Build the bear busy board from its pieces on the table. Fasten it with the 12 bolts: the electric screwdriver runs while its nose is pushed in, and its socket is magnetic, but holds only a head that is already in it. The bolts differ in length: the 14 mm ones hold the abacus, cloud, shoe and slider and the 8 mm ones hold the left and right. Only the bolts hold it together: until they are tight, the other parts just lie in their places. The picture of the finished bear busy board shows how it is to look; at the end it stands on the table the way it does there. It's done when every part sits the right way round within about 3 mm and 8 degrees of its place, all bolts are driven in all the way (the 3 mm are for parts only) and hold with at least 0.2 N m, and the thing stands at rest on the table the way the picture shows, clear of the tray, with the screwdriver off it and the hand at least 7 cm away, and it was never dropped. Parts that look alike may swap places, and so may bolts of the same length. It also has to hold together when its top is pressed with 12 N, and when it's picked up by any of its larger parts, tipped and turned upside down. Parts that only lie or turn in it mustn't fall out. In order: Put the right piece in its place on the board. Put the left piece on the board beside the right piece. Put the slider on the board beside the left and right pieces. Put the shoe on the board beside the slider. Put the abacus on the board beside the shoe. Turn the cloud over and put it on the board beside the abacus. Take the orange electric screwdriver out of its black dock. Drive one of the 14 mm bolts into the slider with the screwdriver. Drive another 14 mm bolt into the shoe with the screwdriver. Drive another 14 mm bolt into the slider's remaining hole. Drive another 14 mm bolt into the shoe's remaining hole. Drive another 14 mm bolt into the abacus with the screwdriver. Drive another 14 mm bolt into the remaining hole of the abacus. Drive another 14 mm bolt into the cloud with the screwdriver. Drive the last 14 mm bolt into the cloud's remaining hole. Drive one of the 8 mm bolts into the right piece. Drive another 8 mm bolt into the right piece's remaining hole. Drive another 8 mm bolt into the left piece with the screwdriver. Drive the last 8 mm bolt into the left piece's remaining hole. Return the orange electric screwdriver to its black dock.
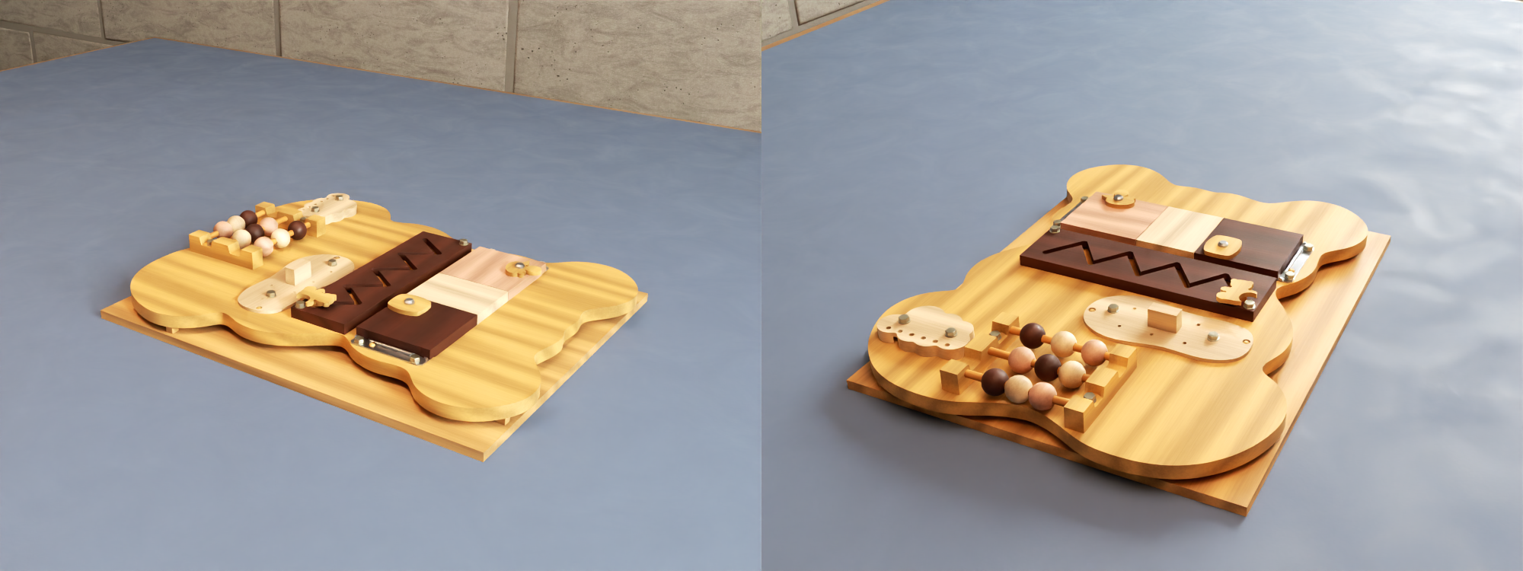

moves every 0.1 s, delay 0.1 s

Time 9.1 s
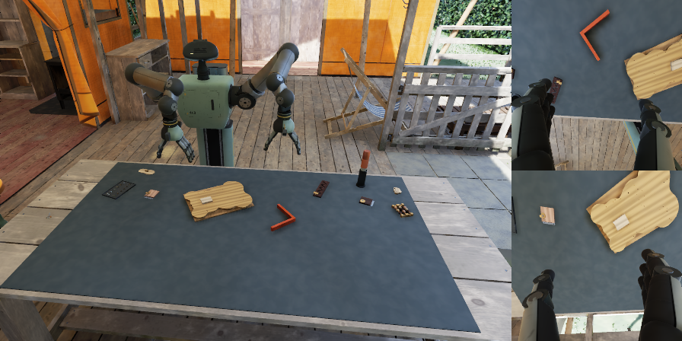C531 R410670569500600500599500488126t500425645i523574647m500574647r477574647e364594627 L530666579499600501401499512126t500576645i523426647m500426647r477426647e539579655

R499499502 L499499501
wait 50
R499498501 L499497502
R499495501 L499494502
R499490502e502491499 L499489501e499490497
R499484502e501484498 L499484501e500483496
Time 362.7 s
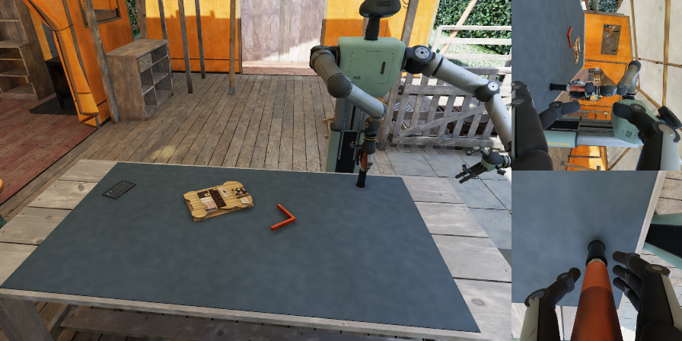C531 R642713619500600500494500600046t500467645i523531647m500531647r477531647e587599592 L733677568401500511500400500043t500531629i523400631m500470630r477398629e772617628

Rt500505500i500494500m500494500r500495500
Rt500506500i500494500m500494500r500495500
Rt500506500i500494500m500494500r500495500
Rt500506500i500494500m500494500r500495500
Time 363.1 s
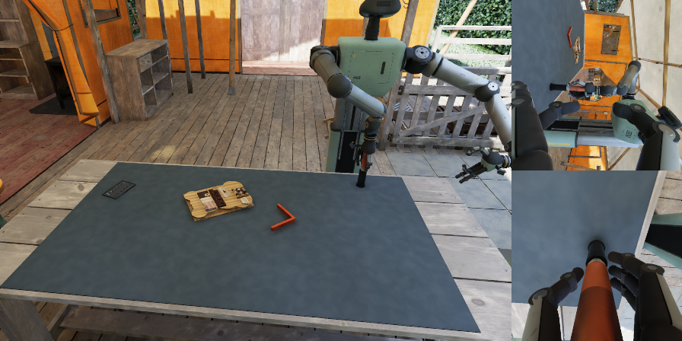C531 R642713619500600500494500600034t500473645i523524647m500524647r477525647e587599592 L733677568401500511500400500043t500531629i523400631m500470630r477398629e772617628

Rt500506500i500494500m500498500r500495500
Rt500501500i500494500m500499500r500495500
Ri500494499r500495500
Ri500494500m500499499r500495500
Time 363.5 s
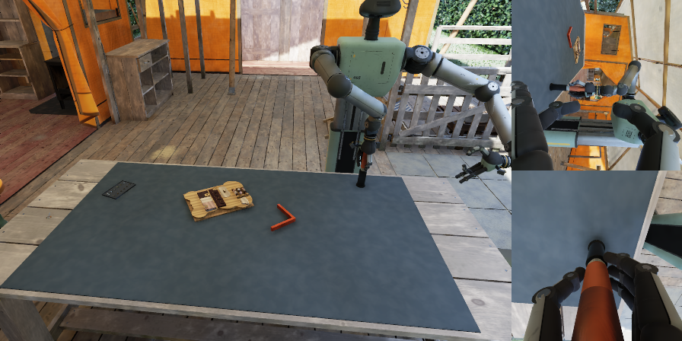C531 R642713619500600500494500600032t500474646i523517647m500524647r477520647e587599592 L733677568401500511500400500043t500531629i523400631m500470630r477398629e772617628

Ri500494500r500495500
Rr500495500
Ri500495500r500495500
Ri500494500r500495500
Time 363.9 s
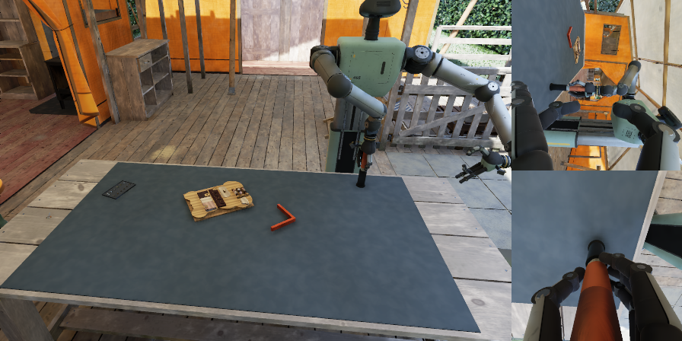C531 R642713619500600500494500600033t500474646i523512647m500524647r477514647e587599592 L733677568401500511500400500043t500531629i523400631m500470630r477398629e772617628

Rr500495500
Ri500494500r500495500
Rr500495500
Rr500495500
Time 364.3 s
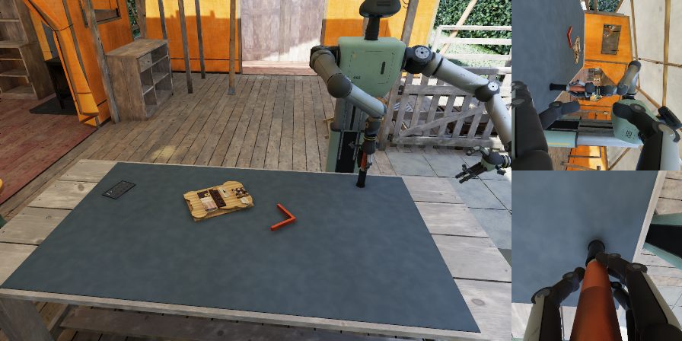C531 R642713619500600500494500600033t500474646i523507648m500524647r477509647e587599592 L733677568401500511500400500043t500531629i523400631m500470630r477398629e772617628

Rt500503499i500497499r500499500
Rt500516495i500491496m500492498r500494497
R499499501t500527489i500486493m500486496r500489494
Rt500532485i500483491m500482494r500485492
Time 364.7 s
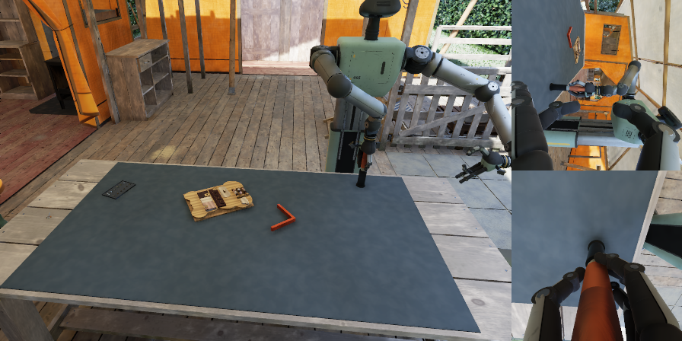C531 R642713619500600500494500600029t500477645i523504647m500524647r477504645e587599592 L733677568401500511500400500043t500531629i523400631m500470630r477398629e772617628

Rm500481494r500489495
Ri500486493m500479493
R499499503500500501500i500493497m500477492r500495498
R499498503t500529486i500495498r500496498
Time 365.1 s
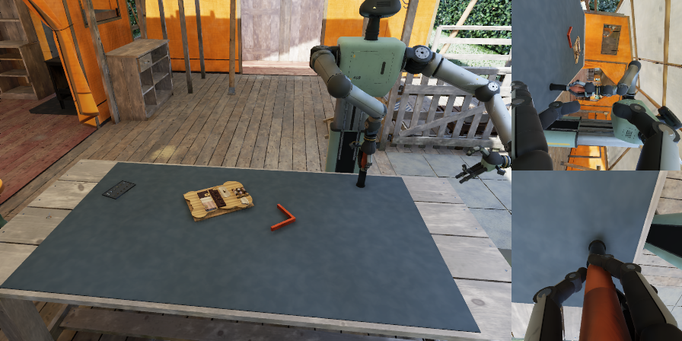C531 R642713619499600500494500600028t500479644i523497643m500524647r477499643e587599592 L733677568401500511500400500043t500531629i523400631m500470630r477398629e773617628

R499496503i500496499
R500493503i500496498
R500488502
R499482501r500496499
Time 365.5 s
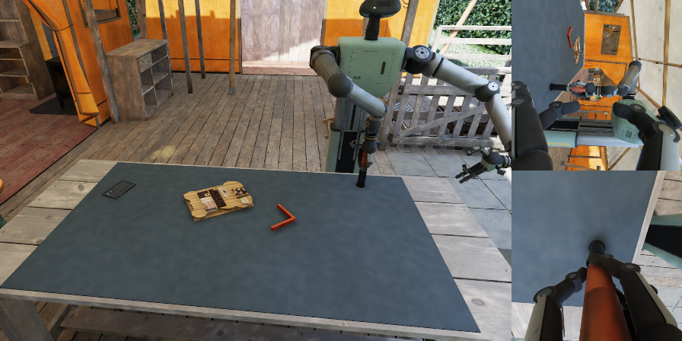C531 R642710619499600500494500600028t500480644i523498644m500525647r477500643e588598592 L733677568401500511500400500043t500531629i523400631m500470630r477398629e773617628

R499477499t500528486m500476491
R499473499m500475491
R499471499r500496498
R500471499
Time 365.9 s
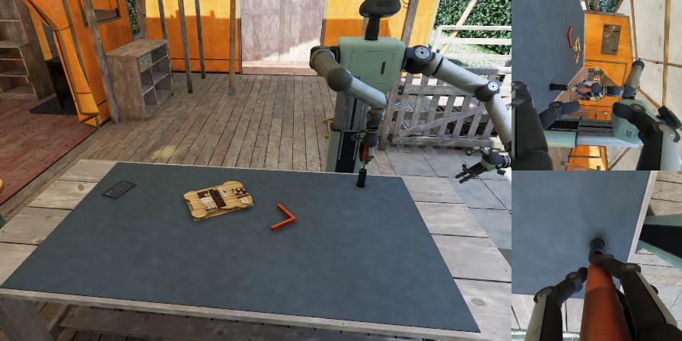C531 R642699618499600500494500600028t500480644i523498644m500525647r477500644e585590591 L733677568401499511500400500043t500531629i523400631m500470630r477398629e772617628

R500471499i500496498
R499470500
R498474501m500475490
R499479502
